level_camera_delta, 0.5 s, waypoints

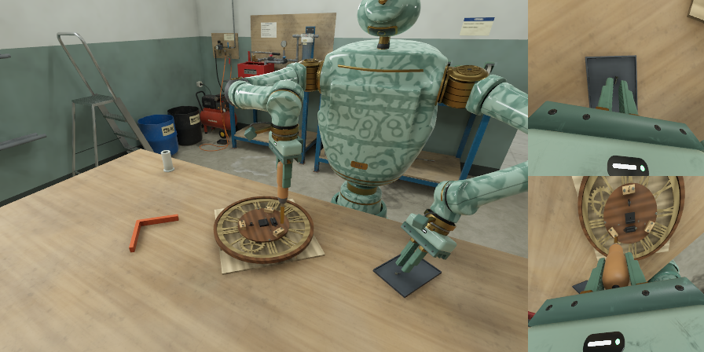R 47 366 641, 0 100 0, -30 0 96, 34. L 351 543 504, -42 90 -11, -26 0 97, 12. Base. Camera 578, -1 49 87, 100 1 0

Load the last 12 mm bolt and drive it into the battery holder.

R500499500500500500490 L503492501513500453500 B500500500
